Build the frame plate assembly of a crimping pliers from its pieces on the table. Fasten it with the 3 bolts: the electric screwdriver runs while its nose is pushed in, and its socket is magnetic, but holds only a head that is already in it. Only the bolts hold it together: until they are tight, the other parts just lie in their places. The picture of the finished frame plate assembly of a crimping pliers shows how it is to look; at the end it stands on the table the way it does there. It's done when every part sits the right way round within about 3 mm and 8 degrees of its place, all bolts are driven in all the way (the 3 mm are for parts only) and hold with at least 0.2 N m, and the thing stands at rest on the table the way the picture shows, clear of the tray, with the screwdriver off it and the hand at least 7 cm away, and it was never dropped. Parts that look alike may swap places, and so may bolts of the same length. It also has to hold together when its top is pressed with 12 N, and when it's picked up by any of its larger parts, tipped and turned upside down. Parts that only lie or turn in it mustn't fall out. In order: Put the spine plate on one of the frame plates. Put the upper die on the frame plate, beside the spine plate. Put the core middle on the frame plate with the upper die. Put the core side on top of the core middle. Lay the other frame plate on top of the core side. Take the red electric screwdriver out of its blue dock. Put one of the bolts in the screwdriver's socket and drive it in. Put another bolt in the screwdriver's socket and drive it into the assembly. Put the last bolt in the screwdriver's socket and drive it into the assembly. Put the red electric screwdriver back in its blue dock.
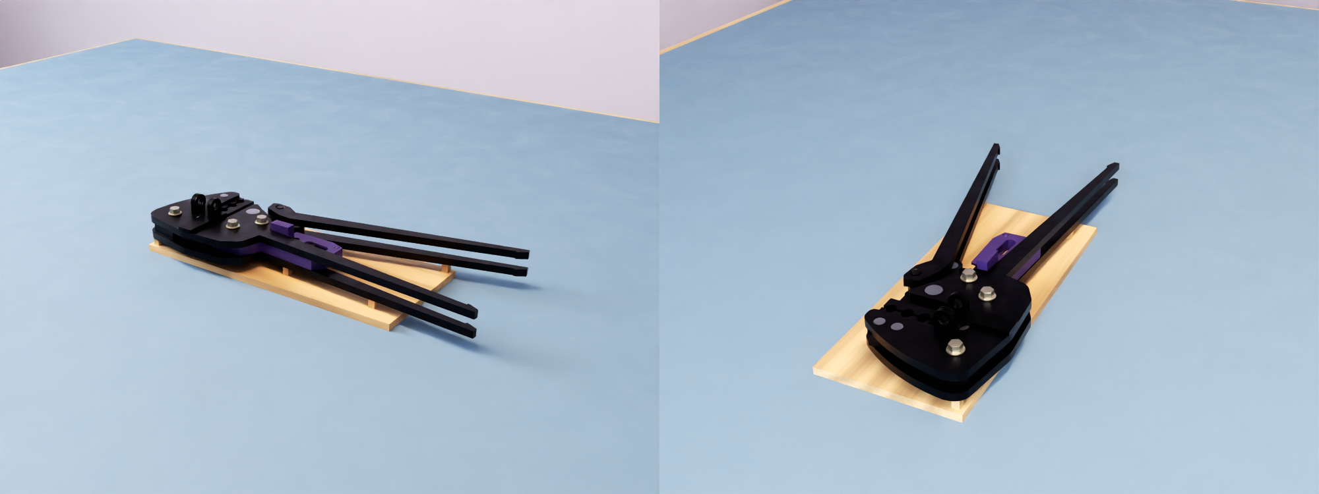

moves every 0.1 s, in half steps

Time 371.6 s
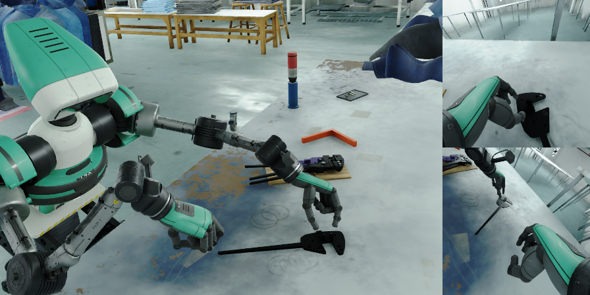C526 R473648448499599512600500504012t517528606i518566608m506543574r490540566l478539559e387655446 L547669491506588453401500487019t515477624i515429625m506456574r490459566l479461559e477643583

L498504484500498500500
L497506471
L495510469
L499510476
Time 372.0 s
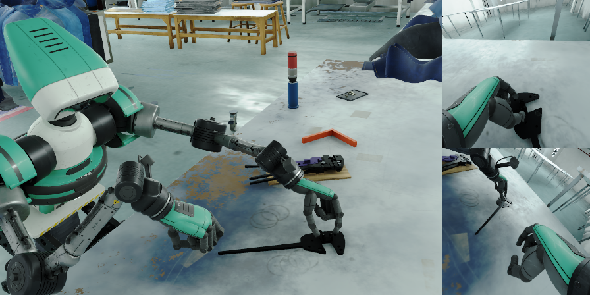C526 R473648448499599512600500504012t517528606i518566608m506543574r490540566l478539559e387655446 L547671485506588454401500486019t515477624i515429625m506456574r490459566l479461559e476643579

L502510482
L501508488
hold
L498502498
hold
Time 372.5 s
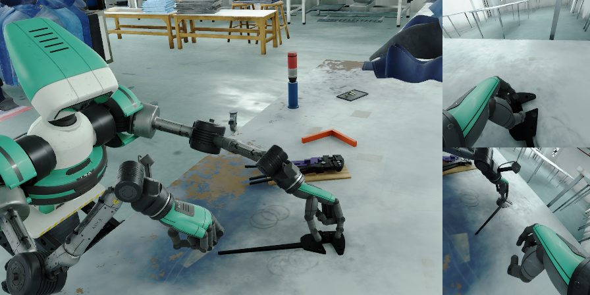C526 R473648448499599512600500504012t517528606i518566608m506543574r490540566l478539559e387655446 L547672483507588453401500486019t515477624i515429626m506456574r490459566l479461559e476643575

Lt499501500
hold
Lt499497500i500504500
Lt500496499i500504499
Lt500490498i501510498m500500498r500500498l500500498
Lt501484496i502515496m500500497r500500497
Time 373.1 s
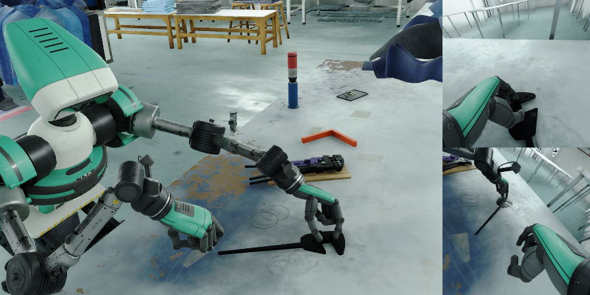C526 R473648448499599512600500504012t517528606i518566608m506543574r490540566l478539559e387655446 L547672483506588454401500486010t516471623i516435624m506457573r490459565l479461558e476643575

Lm500500497l501500497
Lt500489497i501511497m500500497r500500497
Lm500500497r500500497l501499498
Lt500489497i501511497m500500497l500500498
Lt500488497i502512497m500500497r500500497l500500498
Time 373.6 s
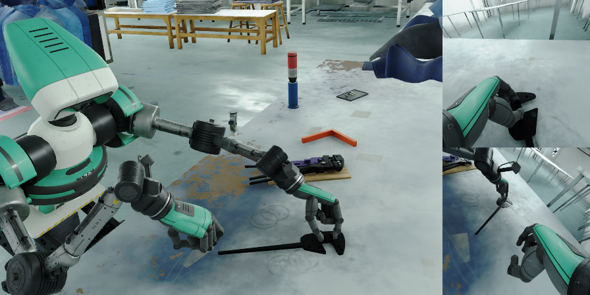C526 R473648448499599512600500504012t517528606i518566608m506543574r490540566l478539559e387655446 L547672483507588454401500486008t516469623i515437624m506456569r490459561l479460555e476643575

Lm500500497l500500498
Lt501487497i502513496m500500497r500499497l500499498
Lm500500497r500499497l500499498
L498496500
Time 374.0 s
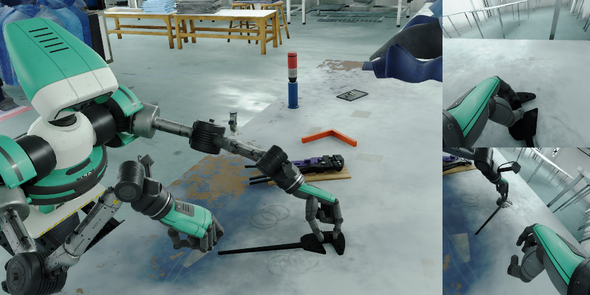C526 R473648448499599512600500504012t517528606i518566608m506543574r490540566l478539559e387655446 L547672483507588454401500486007t516469623i515437625m506456565r490459558l479460553e476643575

L492488501m500499498r500499498l500499499
L480482500
L460484497m500499499r500499499l500499499e502498516
L444488496r500499499
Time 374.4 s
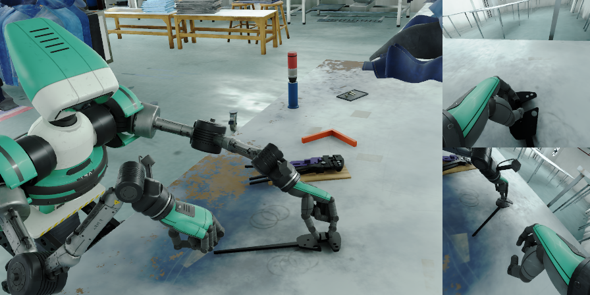C526 R473648448499599512600500504012t517528606i518566608m506543574r490540566l478539559e387655446 L543670483507588454401500486007t515469624i515437625m506455563r490458556l479458551e476643577

L440494497
L440500497
L442500497
L442498497
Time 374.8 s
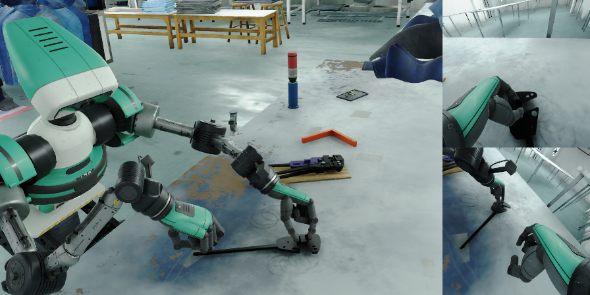C526 R473648448499599512600500504012t517528606i518566608m506543574r490540566l478539559e387655446 L530670482507588453401500485007t515468624i515437625m507455563r490457556l478458551e476646581

L442496497
L446496498e501504506
L450496498
L458498499
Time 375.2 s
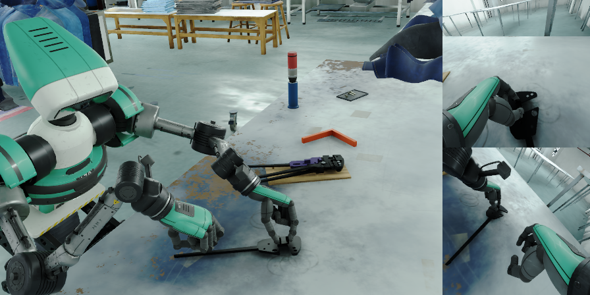C526 R473648448499599512600500504012t517528606i518566608m506543574r490540566l478539559e387655446 L519670482507588453401500485007t515468624i515437625m507455563r490457556l478458551e476647583

L470502499
L482506498
L490510499
L496508502
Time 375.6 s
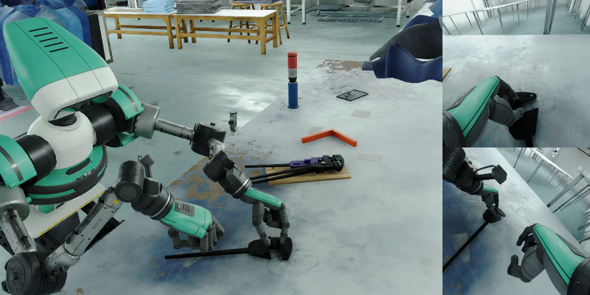C526 R473648448499599512600500504012t517528606i518566608m506543574r490540566l478539559e387655446 L515671481507588453401500486007t515468624i515437625m507455563r490457556l478458551e475649583

L500504502
Lt501488496i502513496
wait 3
Lt500492498i501508498
Lt500498500i500502500
Lt500501500i500499500
Lt500502500i500499500
L500504500t500502500i500498500
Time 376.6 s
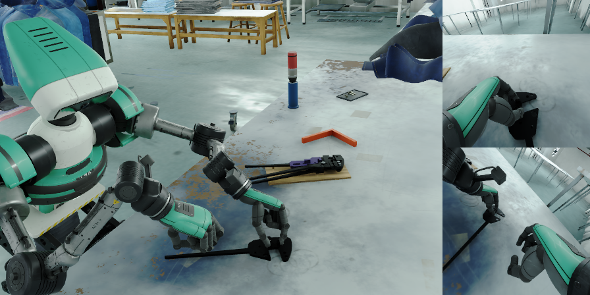C526 R473648448499599512600500504012t517528606i518566608m506544574r490540566l478539559e387655446 L514672481507588453401500486008t516469624i515437625m507455563r490457556l479458551e475649583

Lt500503500i500498500
Lt500507500i500494500m500501503r500501503l500501502
Lt499509500i500492500m500501506r500501505l500502505
Lt498510501i499491501r500501505l500503506
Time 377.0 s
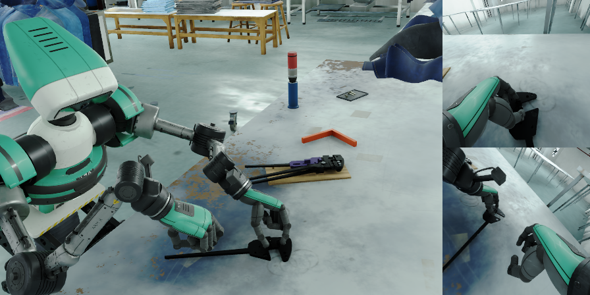C526 R473648448499599512600500504012t517528606i518566608m506544574r490540566l478539559e387655446 L515672481507588453401500486014t516473623i516433624m507456566r490458558l479459553e475649583

Lt498508501i499492501m500500506r500501506l500502505
L498498500t498506501i499494501m500500506r500501505l500501504
L498488500r500501505l500500503
L500474500t499496500i500503500
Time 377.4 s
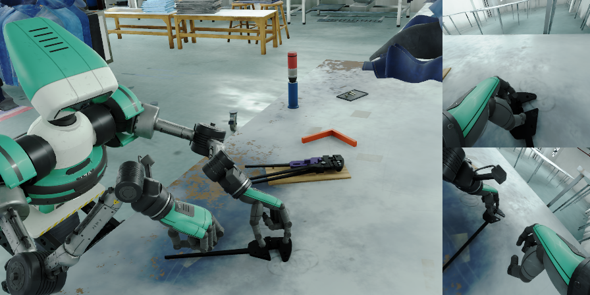C526 R473648448499599512600500504012t517528606i518566608m506544574r490540566l478539559e387655446 L514671481507588454401500486026t515481624i515424626m507456573r490460566l479461559e475649583

L500458500t501485498i502514498m500500499r500500499l500499499e507478495
L500454502t502475494i503524494m500500497r500500497l501500497
L500460500t501502500i500499500m500500499r500500499l501500500
L498472498t500510502m500500502r500500502l500500502
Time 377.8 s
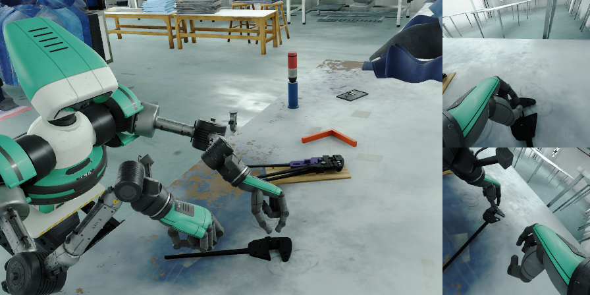C526 R473648448499599512600500504012t517528606i518566608m506544574r490540566l478539559e387655446 L514662481507588453401500486006t516468622i516437624m507456572r490460564l479461558e476645582

L498484498t499514503i498487503l500500502
L500494500i499496501
hold
hold
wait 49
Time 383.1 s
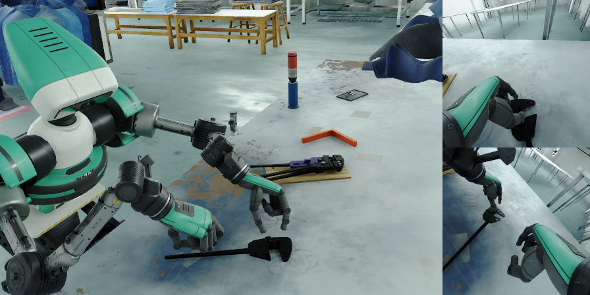C526 R473648448499599512600500504012t517528606i518566608m506544574r490540566l478539559e387655446 L514661481507588453401500486020t515477624i515429626m507456574r490460566l479461559e476644582

Re489490489
Re475474471
Re466462460
Re464456460
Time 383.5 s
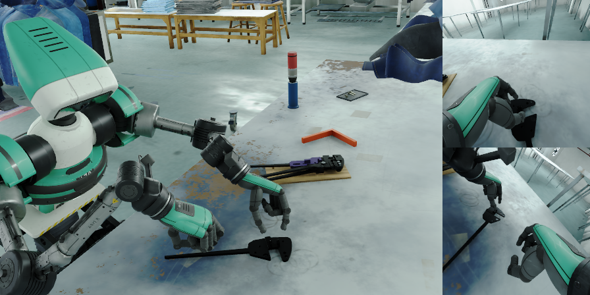C526 R473648448499599511600501504012t517528606i518566608m506544574r490540566l478539559e383650441 L514661481507588453401500486020t515477624i515429626m507456574r490460566l479461559e476644582

Re464452464
Re465450470
Re469450474
Re472450477
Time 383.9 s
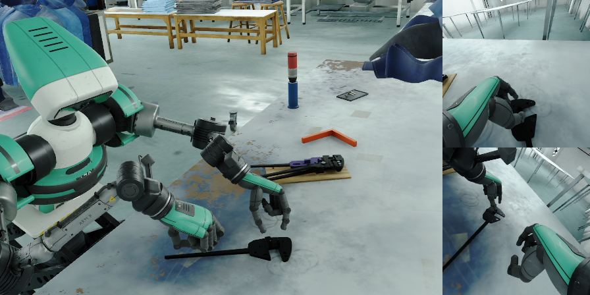C526 R473648448499599511600501504012t517528606i518566608m506544574r490540566l478539559e376640434 L514661481507588453401500486020t515477624i515429626m507456574r490460566l479461559e476644582

hold
hold
hold
hold
hold
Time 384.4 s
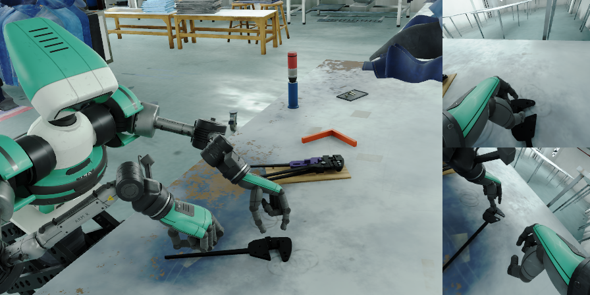C526 R473648448499599512600500504012t517528606i518566608m506544574r490540566l478539559e374636432 L514661481507588453401500486020t515477624i515429626m507456574r490460566l479461559e476644582

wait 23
R500500502500498500500t500502501i500498500 L500500502
R501504508500490500500t500503500i500497499m500500499 L499508508
R502508516498478498500t501507498i501493497m500500497r500500497l501500498e504500502 L498516516500502500500
R505512527498464498500t501511495i502490495 L497524522
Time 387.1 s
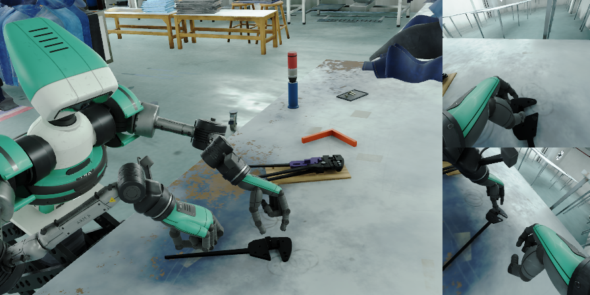C526 R473649449499599511599500512007t517531606i518563607m506544573r490540565l479539559e374637433 L514663483506588454401500486020t515477624i515429626m507456574r490460566l479461559e476645584

R506514535496452498500t500499501i500501501m500500501r500500501l500500501 L497526524500504500500
R507520541496444496500r500500502 L499528524
R509520545496438496500 L500520520500504500500
R507520545496438496500t500497501 L499512510
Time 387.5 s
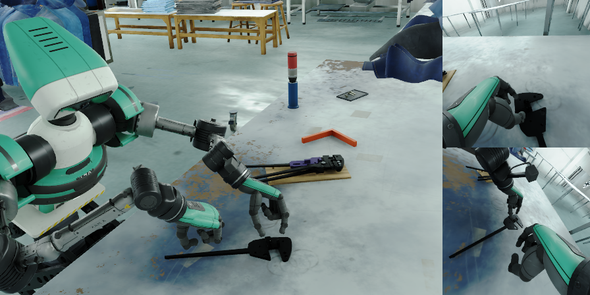C526 R474652456498600508590498544007t518531606i518563608m506543574r490540566l479539559e380639436 L514668487506588453401500488020t515477624i515429626m507456574r490460566l479461559e476648590

R507520545496438496500t500499500
R507522543496436498500
R507522545496436498500
R509522545496438496500
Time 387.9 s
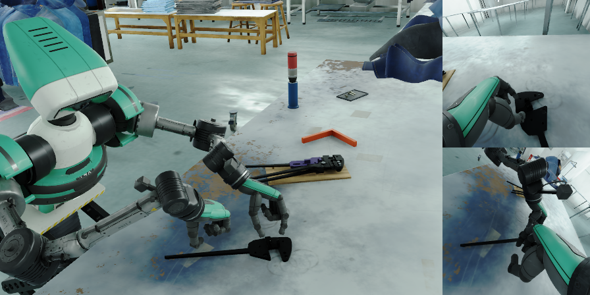C526 R476657467497600504555498584009t518530607i518564608m506544574r490540566l479539560e390640442 L514669488505588453401500489020t515477624i515429626m507456574r490460566l479461559e476648590

R507522543496438496500 L500498502
R505524543496440496500e546488536
R505528541496444498500
R504534533496456498500
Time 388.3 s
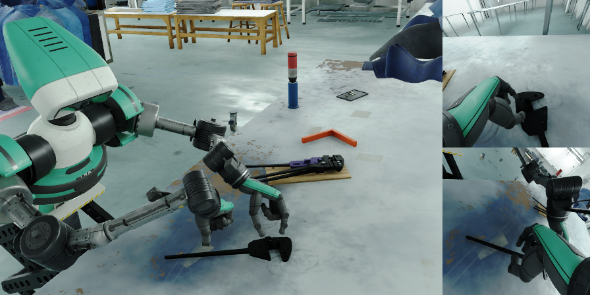C526 R477663476499600501514499599009t518530607i518564608m506544574r490540566l479539560e399638449 L514669488505588453401500489020t515477624i515429626m507456574r490460566l479461559e476648590

R503542525498468498500
R503542512500482500500
R500534502500494500500
R500520500
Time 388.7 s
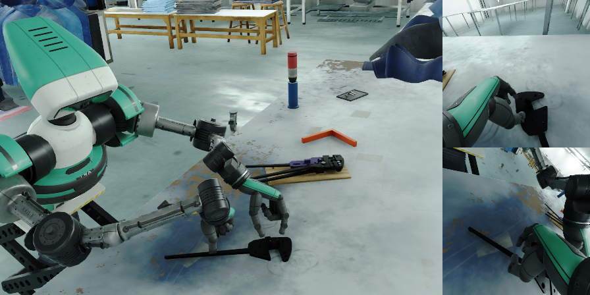C526 R478671479499600500498500600009t518530607i518564608m506544574r490540566l479539560e402641453 L514669488505588453401500489020t515477624i515429626m507456574r490460566l479461559e476648590

hold
hold
hold
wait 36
R498500500
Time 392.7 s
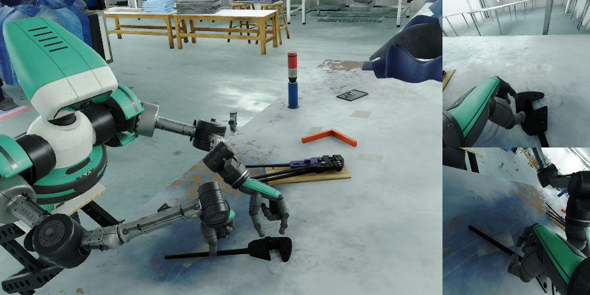C526 R478672479500600500499500600009t518530607i518564608m506544574r490540566l479539560e402641453 L514669488505588453401500489020t515477624i515429626m507456574r490460566l479461559e476648590

R492506499 L501502490
R484516498 L501506478500498500500
R482522498 L499508472
R486522498 L501510474
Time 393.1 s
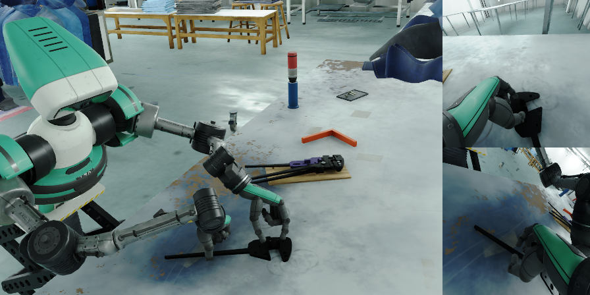C526 R475676478500600500499500600009t518530607i518564608m506544574r490540566l479539560e399644451 L514671483505588454401500488020t515477624i515429626m507456574r490460566l479461559e476649586

R490516501 L502508482
R492512501 L501508488
R496508500 L501506494
L500502498
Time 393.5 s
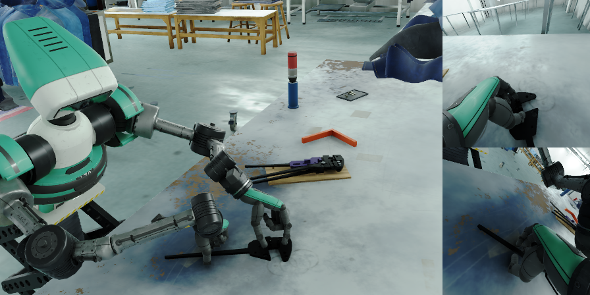C526 R474678478500600500499500600009t518530607i518564608m506544574r490540566l479539560e398646451 L515672481506588453401500488019t515477624i515429626m507456574r490460566l479461559e475649584

R500500502
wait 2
Ri499501500 Lt500498500i500503500
Lt500497500
Lt500492499i501508499m500500498r500500498l500500499
Li501508498m500500497r500500497l500500498
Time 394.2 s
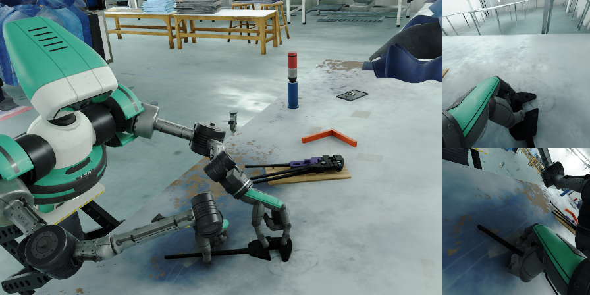C526 R474678479500600500499500600009t518530607i518564607m506544574r490540566l479539560e398646451 L515672481506588453401500488015t515474624i515431626m507456574r490460566l479461559e475649584

Lt500493499i501508498m500500497l500500497
Lt500494499i501506499m500500497r500500497
Lt500493499i501507499m500500497r500500497l500500498
Lt500492498i501508498m500500497l500499498
Lt500490497i501510497m500500497r500500497l500499498
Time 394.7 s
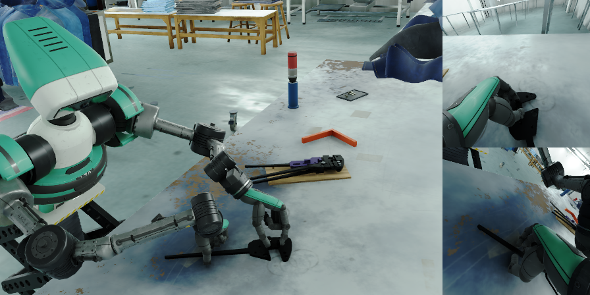C526 R474678479500600500499500600009t518530607i518564607m506544574r490540566l479539560e398646451 L515672481506588453401500488008t516469624i516437625m507456568r490460561l479460555e475649584

Ri500501501 Lt500489497i501512497m500500497l500499498
Lt500488497m500500497r500499498l500499498
Lt501487496i502514496r500499498l500499498
Ri499501501 L500500500498500500500t501485496i502515495m500499498l500499498
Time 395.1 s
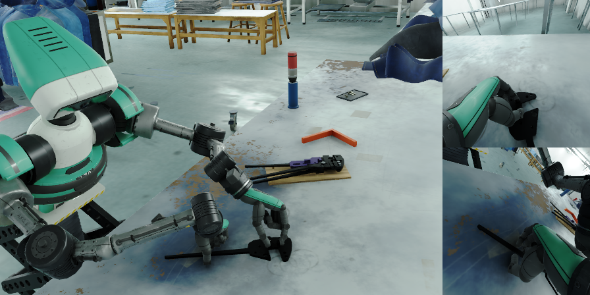C526 R474678479500600500499500600009t518530607i518564608m506544574r490540566l479539560e398646451 L515672481506588453401500488007t516469624i516437625m507456565r490459558l479459553e475649584

L498494500492500497500t501484496i502516495r499499498
L498486502487500494500t501484495m500499498e504502521
L498480502485502492500l500500499
L498478504485502492500r500499499
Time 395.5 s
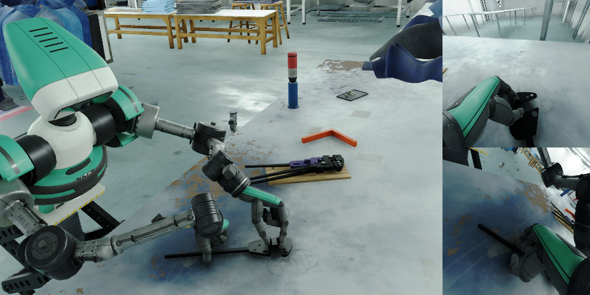C526 R474678479500600500499500600009t518530607i518564608m506544574r490540566l479539560e398646450 L514670481509583446401503489007t515469624i515437625m507455563r490458557l478458551e475650587

L498484502i503516494
hold
hold
hold
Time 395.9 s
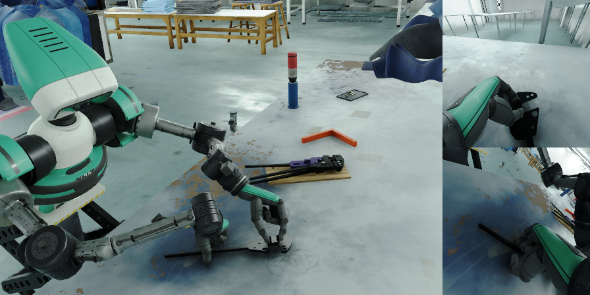C526 R474678479500600500499500600009t518530607i517564608m506544574r490540566l479539560e398646450 L514668481510582444401504489007t515469624i516438625m507455563r490457556l478459551e475650589

Lt502484495
hold
R500502500 Li502515495
Ri499500500
R498504500
Rt500504500i500496500
Rt500503499i500497499
Rt500507497i501494497m500500497r500500498l500500498
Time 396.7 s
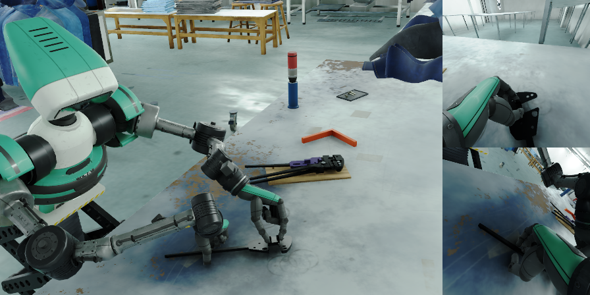C526 R474678479500600500499500600006t518532606i518563607m506543574r490540566l479539560e398646450 L514668481510582444401504489007t515469624i515438625m507455563r490457556l478459551e475650589

Rt501510495i502491495r500500497l501500497
R500500500m500500497
Ri501494498m500500497r500500497l501501497
Rt501505498m500500497r500500497
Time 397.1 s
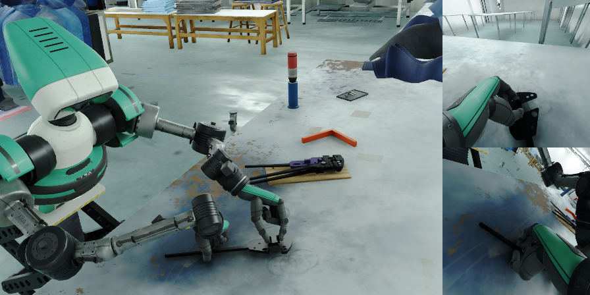C526 R474679478500600500499500600000t518538604i519558605m506543570r490540563l479540556e398646450 L514668481510582444401504489007t515469624i515438625m507455563r490457556l478459551e475650589

R498500500t501506498i501493498m500500497l500500498 Lt503484495
R498504500t500507498i501492498m500500497r500500497l500500498
Rt500507497m500500497l500500498
R500506500t500508496m500500497r500501497l500500498
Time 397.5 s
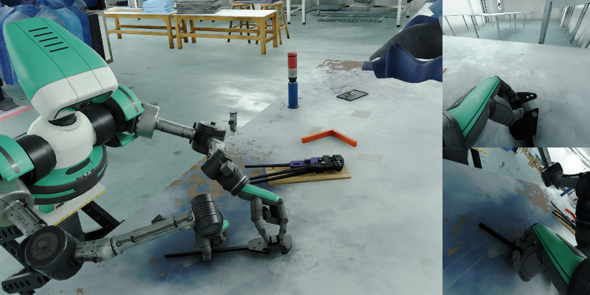C526 R474679479500600500499500600000t518538605i519557606m507544566r490540559l479540553e398646450 L514668481510582444401504489007t515469624i515438625m507455563r490457556l478459551e475650589

Ri502492497m500500497l500501498
Rm500501498r500501498
R498504500i501492497r500501499
Rm500501499l500501499
